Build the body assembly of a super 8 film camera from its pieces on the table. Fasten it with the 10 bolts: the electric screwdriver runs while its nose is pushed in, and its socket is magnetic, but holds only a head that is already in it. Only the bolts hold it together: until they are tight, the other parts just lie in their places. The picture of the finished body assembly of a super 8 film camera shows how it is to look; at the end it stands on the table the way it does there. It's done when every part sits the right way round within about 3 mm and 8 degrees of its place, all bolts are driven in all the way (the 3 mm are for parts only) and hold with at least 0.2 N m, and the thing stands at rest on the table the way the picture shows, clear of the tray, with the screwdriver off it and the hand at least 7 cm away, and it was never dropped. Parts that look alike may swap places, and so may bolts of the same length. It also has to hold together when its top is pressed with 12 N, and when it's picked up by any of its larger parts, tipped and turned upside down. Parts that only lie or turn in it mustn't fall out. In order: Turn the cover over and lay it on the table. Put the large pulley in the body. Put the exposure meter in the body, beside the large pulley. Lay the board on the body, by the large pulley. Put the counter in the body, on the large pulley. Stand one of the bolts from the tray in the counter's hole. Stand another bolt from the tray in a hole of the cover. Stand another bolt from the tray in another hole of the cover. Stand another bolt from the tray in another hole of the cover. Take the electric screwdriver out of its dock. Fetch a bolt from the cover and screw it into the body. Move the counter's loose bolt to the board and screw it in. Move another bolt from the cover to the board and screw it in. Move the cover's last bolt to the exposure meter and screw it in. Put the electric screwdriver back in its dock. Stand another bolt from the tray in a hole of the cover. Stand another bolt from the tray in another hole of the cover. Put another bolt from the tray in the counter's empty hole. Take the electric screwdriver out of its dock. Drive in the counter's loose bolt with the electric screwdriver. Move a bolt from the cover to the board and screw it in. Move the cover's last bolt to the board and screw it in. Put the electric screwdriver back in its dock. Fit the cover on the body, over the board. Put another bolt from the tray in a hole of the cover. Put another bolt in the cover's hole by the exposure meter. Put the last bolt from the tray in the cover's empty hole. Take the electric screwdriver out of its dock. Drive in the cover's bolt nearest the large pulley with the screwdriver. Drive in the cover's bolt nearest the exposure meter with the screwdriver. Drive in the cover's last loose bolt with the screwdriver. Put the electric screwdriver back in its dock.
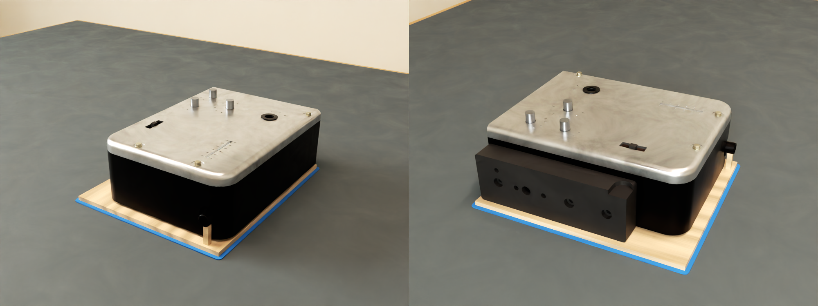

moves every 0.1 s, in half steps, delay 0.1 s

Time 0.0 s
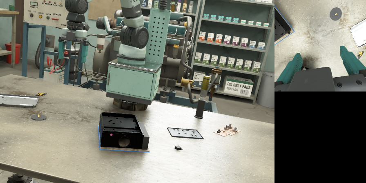C515 R440561564500600500402500521094e479449611

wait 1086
R500500500500500500497
R492506503500494500500
R483512510500488500490
R467522517500476500500
R453530524500466500488
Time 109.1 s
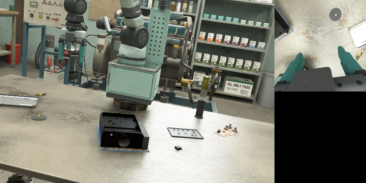C515 R437563565500600500401500514083e476450610

R437540532500454500500
R425550540500444500488
R421556545500440500500
R421556545499440502489
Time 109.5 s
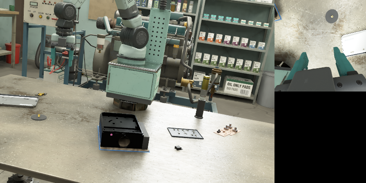C515 R423573572501600500402501478059e462456610

R420554547499440502500
R417554548500440500488
R416554550500440500500
R419556549499440502493
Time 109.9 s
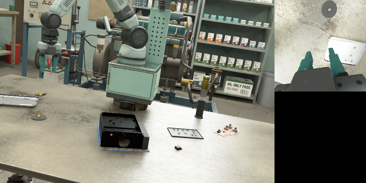C515 R405584582501600500422501438036e446466615

R423552550499440502500
R421548554500440500500
R420544556500440500500
R420544558499438502500
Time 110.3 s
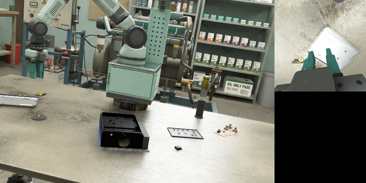C515 R388595593501600500456501410029e431478625

R423546555499440502500
R426548552500444500503
R438548546499452502500
R452544538499462502500
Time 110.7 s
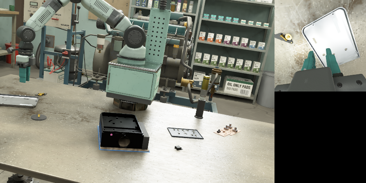C515 R372605605501600500498500400032e421492636

R465536531500472500494
R476524520500482500500
R490512509499492502500
R498504504
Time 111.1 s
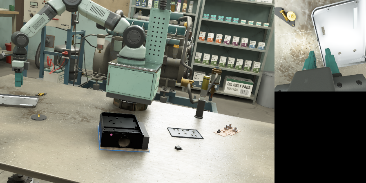C515 R365612610501600500517500401026e418499640

hold
R500500500502500501500
hold
hold
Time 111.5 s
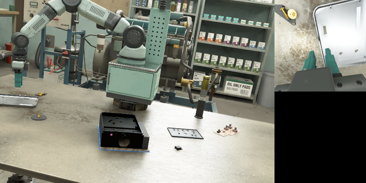C515 R365613611500600500517500401026e418499639

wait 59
R500502500
R500508500
R500516500
R500524500
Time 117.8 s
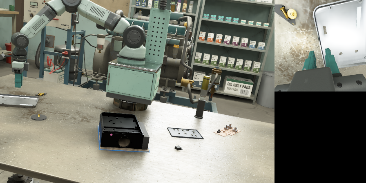C515 R365614611500600500517500401026e418500639

R502532501
R502536501
R503536499
R503532499497498501500
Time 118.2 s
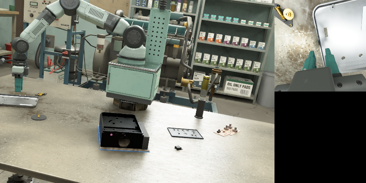C515 R365622611500600500517500401026e416505638

R500524500
R500518500500500500500
R501512498
R502508501
